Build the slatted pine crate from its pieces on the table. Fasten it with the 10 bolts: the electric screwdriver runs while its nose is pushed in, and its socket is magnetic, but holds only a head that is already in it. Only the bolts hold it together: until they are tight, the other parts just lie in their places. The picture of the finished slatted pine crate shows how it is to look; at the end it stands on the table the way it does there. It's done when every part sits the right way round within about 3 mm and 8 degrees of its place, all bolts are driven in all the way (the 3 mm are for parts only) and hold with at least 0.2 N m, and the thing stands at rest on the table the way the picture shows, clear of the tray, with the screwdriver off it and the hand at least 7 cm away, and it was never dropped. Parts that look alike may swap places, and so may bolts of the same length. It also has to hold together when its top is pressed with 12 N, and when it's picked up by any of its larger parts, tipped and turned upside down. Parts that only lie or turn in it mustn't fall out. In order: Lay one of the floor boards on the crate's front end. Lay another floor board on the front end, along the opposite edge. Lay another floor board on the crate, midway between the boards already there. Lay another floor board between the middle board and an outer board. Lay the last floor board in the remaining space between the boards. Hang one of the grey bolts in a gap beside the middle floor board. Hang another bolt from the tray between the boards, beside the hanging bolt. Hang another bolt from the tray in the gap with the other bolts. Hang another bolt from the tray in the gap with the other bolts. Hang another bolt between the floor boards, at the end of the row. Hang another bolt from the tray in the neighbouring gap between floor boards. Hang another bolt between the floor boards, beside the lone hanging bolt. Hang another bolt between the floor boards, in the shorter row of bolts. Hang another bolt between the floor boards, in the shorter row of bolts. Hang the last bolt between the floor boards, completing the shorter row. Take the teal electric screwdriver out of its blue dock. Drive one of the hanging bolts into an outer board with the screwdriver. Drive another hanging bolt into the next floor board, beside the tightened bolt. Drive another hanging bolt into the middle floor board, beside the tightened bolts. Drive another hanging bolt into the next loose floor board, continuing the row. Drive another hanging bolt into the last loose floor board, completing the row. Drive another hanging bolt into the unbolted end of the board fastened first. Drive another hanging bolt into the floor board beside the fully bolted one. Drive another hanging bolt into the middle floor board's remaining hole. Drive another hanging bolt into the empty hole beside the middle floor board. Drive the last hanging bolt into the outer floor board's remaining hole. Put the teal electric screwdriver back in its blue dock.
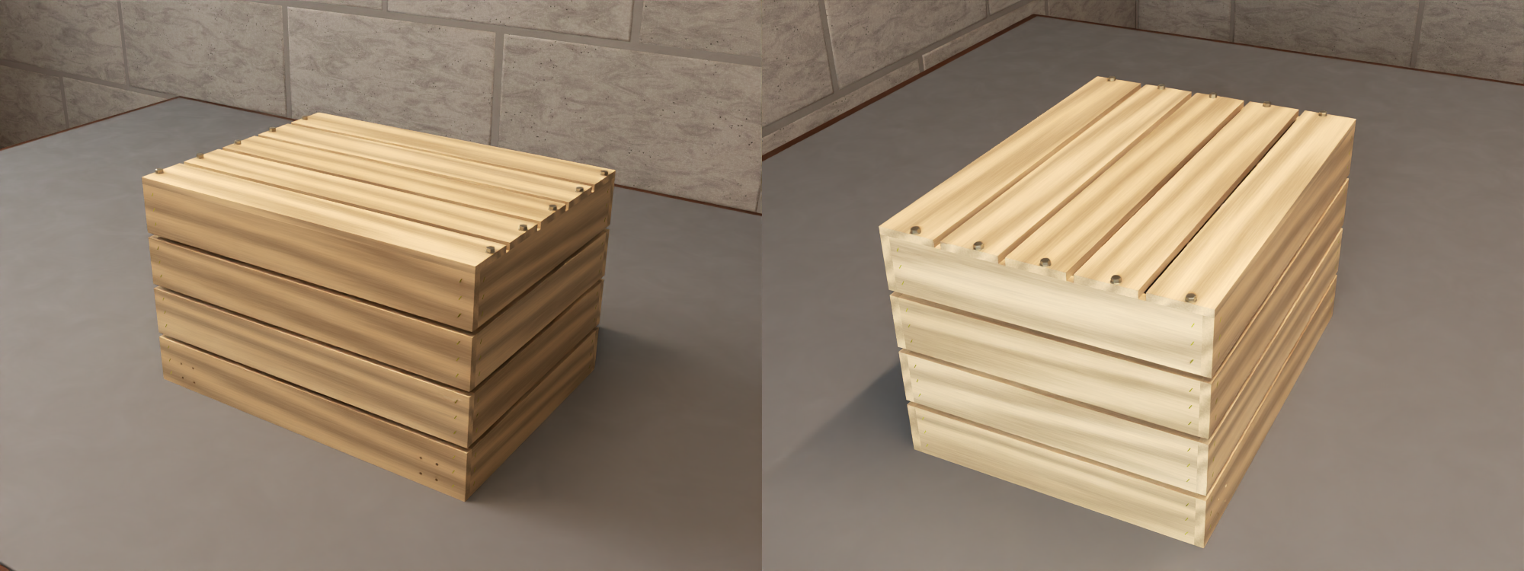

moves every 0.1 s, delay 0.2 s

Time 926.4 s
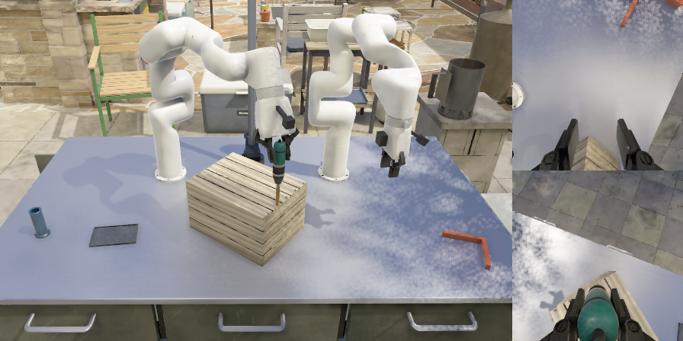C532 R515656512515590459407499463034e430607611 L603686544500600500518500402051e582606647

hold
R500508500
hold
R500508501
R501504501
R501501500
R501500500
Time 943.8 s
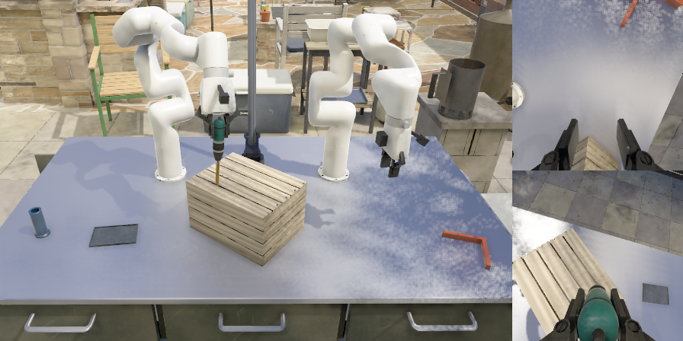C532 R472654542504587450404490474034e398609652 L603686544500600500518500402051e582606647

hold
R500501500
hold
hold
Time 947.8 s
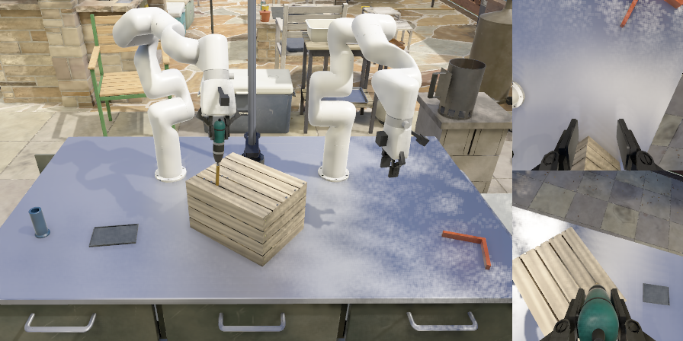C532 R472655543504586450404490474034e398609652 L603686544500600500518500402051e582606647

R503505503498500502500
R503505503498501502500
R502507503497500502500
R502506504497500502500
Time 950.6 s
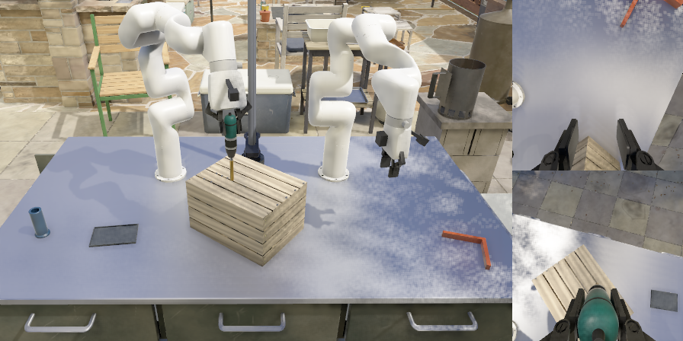C532 R483643526511591459404499473034e409604635 L603686544500600500518500402051e582606647

R536502466
R536505467499499499500
R532508471
R524511479499499500500
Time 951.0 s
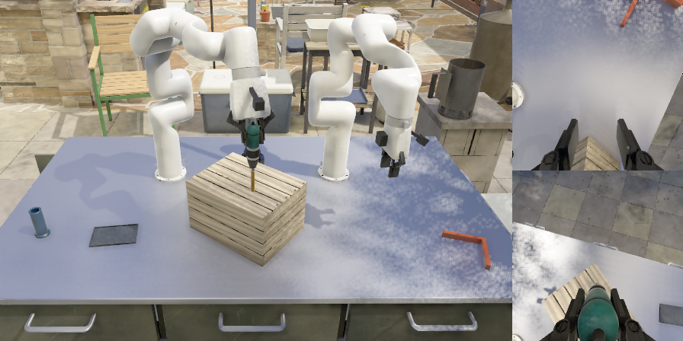C532 R499643511511591459404499472034e422605618 L603686544500600500518500402051e582606647

R516510487
R506508494
R500504498
R498500499
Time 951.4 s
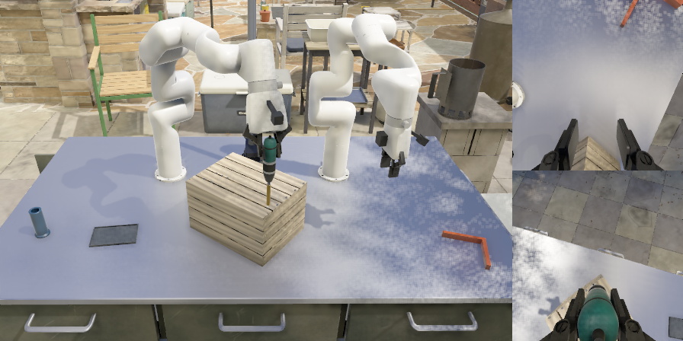C532 R508649503511590459404499471034e431609607 L603686544500600500518500402051e582606647

hold
hold
hold
hold
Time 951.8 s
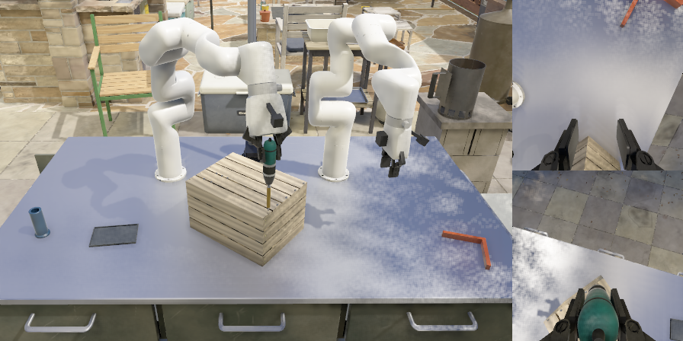C532 R508650503512590459404499471034e431609607 L603686544500600500518500402051e582606647

hold
hold
hold
hold
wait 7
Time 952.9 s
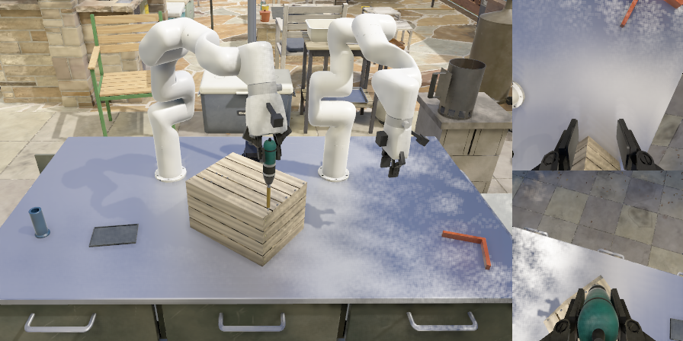C532 R508650503512590459404499471034e431609607 L603686544500600500518500402051e582606647

hold
hold
hold
hold
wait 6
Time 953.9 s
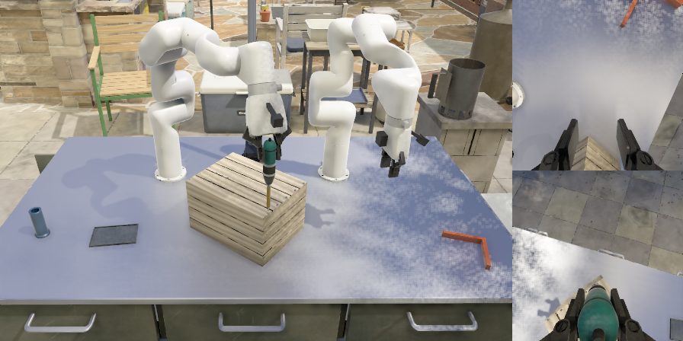C532 R508650503512590459404499471034e431609607 L603686544500600500518500402051e582606647

hold
hold
hold
hold
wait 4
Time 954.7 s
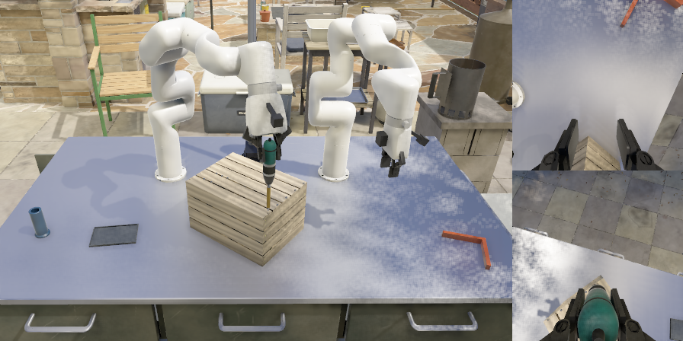C532 R508650503512590459404499471034e431609607 L603686544500600500518500402051e582606647

hold
hold
hold
hold
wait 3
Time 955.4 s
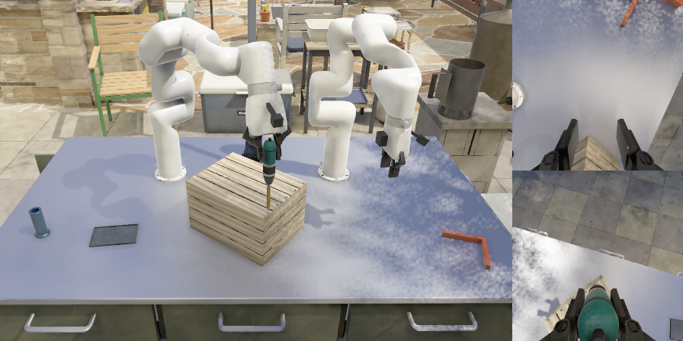C532 R508650503512590459404499471034e431609607 L603686544500600500518500402051e582606647

hold
hold
hold
hold
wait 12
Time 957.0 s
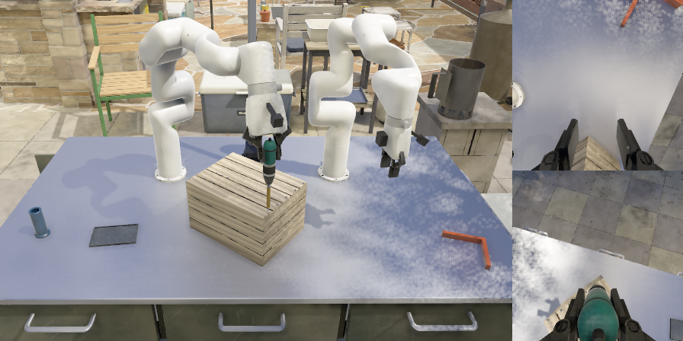C532 R508650503512590459404499471034e431609607 L603686544500600500518500402051e582606647

hold
hold
hold
hold
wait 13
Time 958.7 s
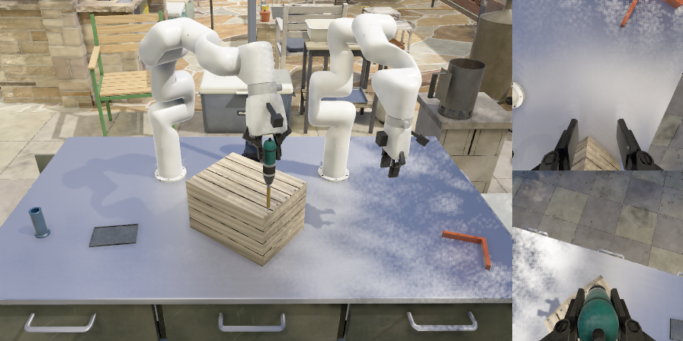C532 R508650503512590459404499471034e431609607 L603686544500600500518500402051e582606647

hold
hold
hold
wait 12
R499500501
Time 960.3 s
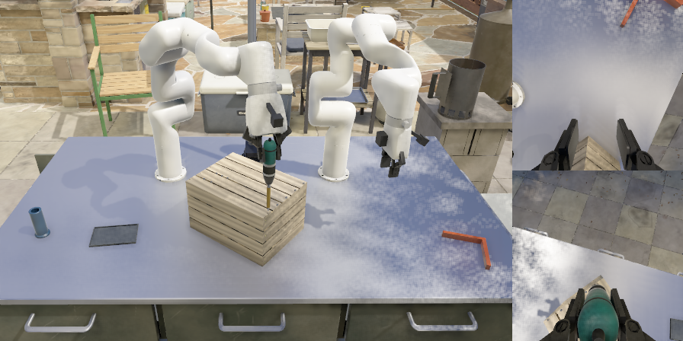C532 R508650503512590459404499471034e431609607 L603686544500600500518500402051e582606647

R498502501
R498503501
R499504501
R500502501
R500501501
